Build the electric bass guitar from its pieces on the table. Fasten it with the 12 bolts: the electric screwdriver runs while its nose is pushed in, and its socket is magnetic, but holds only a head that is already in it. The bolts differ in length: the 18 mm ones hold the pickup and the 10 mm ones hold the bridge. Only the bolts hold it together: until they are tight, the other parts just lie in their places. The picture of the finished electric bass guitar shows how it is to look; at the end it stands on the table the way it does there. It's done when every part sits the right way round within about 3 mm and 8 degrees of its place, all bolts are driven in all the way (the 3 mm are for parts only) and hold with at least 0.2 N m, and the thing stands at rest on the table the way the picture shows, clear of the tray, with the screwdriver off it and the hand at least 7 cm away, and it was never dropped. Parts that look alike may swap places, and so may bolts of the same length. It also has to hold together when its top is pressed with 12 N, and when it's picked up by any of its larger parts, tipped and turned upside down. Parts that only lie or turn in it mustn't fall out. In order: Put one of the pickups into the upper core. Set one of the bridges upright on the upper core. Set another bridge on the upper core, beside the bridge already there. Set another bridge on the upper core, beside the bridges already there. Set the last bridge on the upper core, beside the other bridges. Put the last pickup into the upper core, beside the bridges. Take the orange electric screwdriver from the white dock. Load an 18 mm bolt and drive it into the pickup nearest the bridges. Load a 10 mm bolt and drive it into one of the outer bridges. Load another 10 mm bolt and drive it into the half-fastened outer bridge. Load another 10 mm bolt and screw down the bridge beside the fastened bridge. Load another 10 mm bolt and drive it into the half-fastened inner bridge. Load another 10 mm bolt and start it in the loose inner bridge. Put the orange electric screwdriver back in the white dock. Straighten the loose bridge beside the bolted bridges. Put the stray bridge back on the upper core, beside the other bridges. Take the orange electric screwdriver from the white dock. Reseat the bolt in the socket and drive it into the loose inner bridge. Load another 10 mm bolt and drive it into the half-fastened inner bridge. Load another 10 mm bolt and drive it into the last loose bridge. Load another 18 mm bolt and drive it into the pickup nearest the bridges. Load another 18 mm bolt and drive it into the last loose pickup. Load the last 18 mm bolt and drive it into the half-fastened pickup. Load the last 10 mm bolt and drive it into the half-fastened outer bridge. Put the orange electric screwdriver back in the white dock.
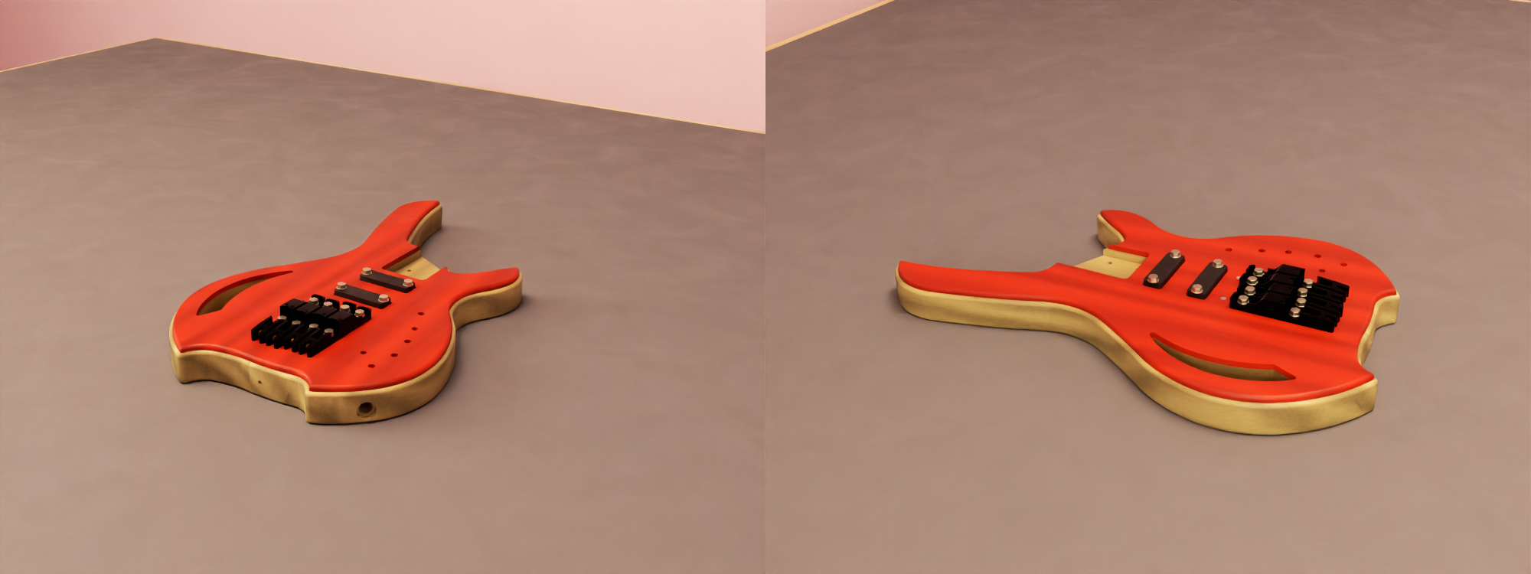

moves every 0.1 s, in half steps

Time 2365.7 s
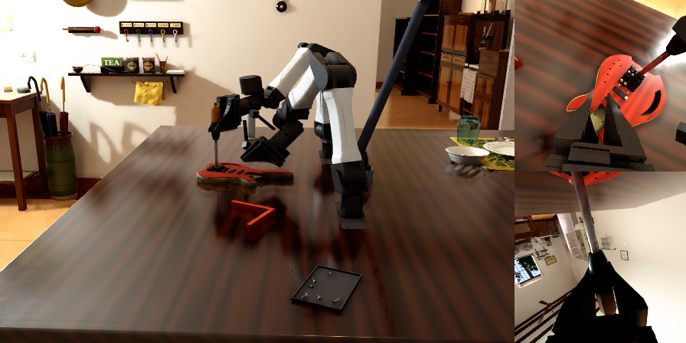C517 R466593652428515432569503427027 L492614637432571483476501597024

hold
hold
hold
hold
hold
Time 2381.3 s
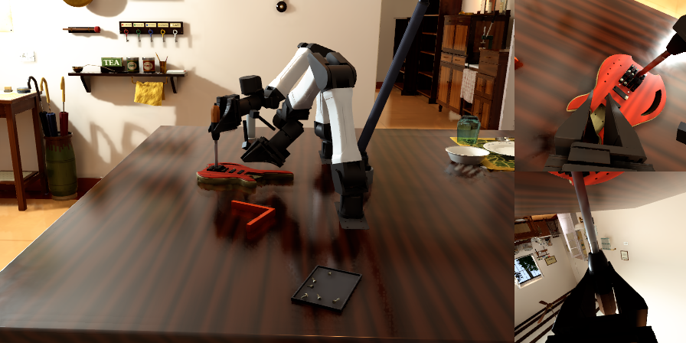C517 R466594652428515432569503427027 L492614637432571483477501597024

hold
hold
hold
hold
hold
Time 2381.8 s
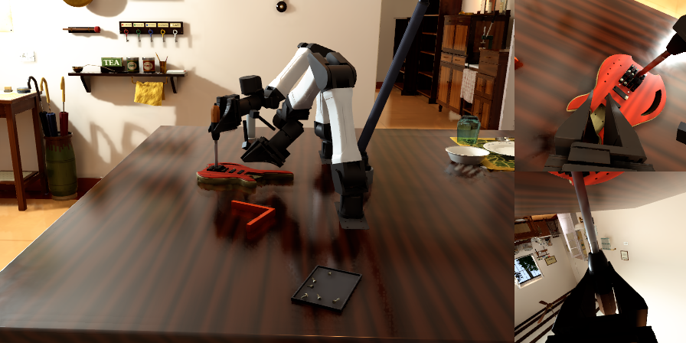C517 R466594652428515432569503427027 L492614637432571483477501597024

hold
hold
R495472494
R495474494
R493472493
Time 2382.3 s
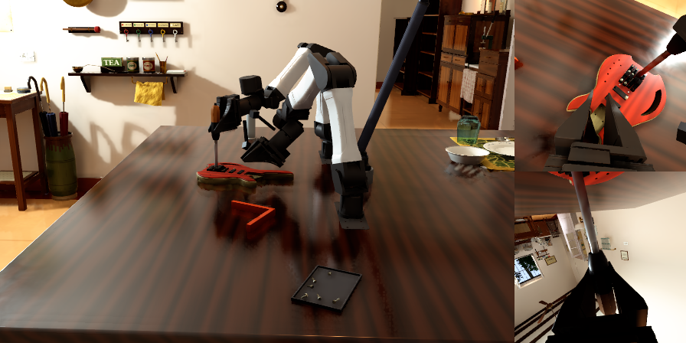C517 R466594652428515432569503428027 L492614637432571483477501597024

R493472493
R493474493
R493478493
R495482494495500511500
R495486497496500509500
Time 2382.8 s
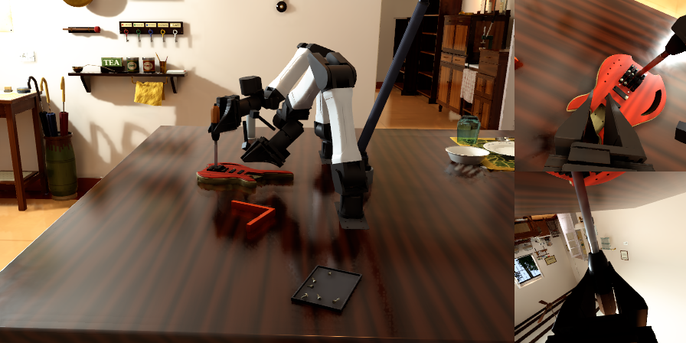C517 R466594651428514432569503428027 L492614637432571483477501597024

R497488498495500507500
R497490498497500505500
R498492499498500503500
R498494499
hold
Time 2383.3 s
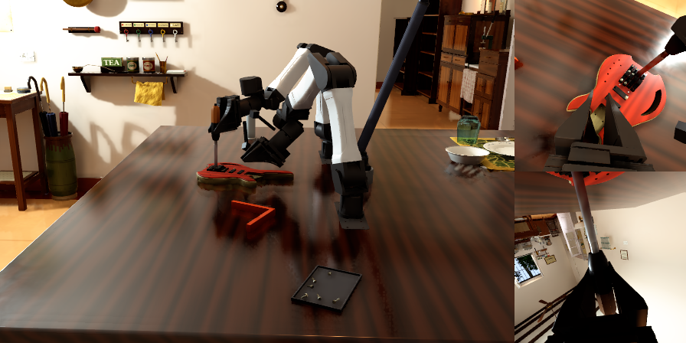C517 R466594651428514432569503428027 L492614637432571483477501597024

hold
hold
hold
hold
hold
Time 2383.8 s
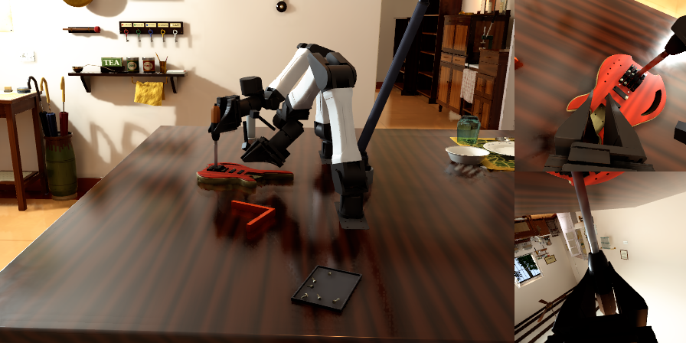C517 R466594652428514432569503428027 L492614637432571483477501597024

hold
hold
hold
hold
hold
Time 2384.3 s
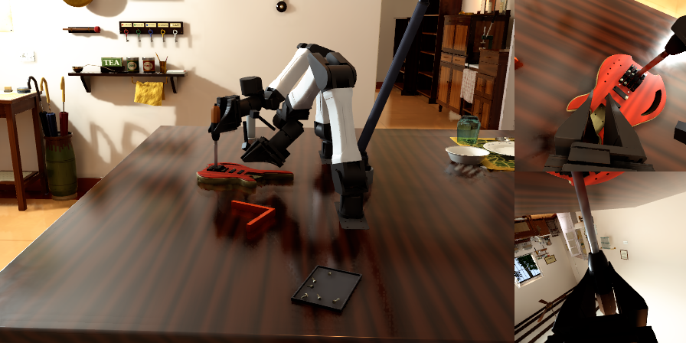C517 R466594652428514432569503428027 L492614637432571483477501597024

hold
hold
hold
hold
hold
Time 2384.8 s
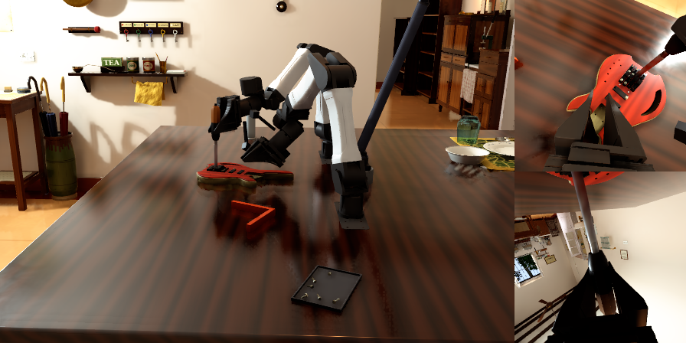C517 R466594652428514432569503428027 L492614637432571483477501597024

hold
hold
hold
hold
hold
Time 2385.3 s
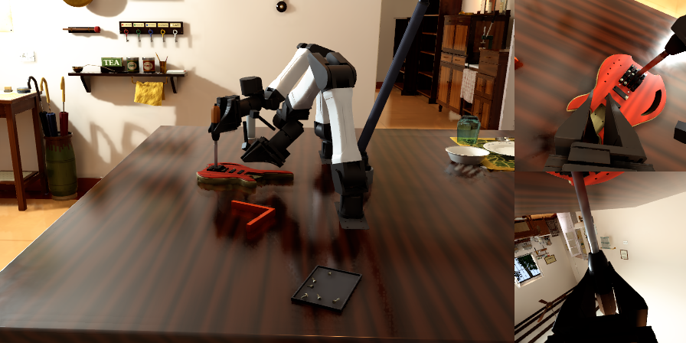C517 R466594651428514432569503428027 L492614637432571483477501597024

hold
hold
hold
hold
hold
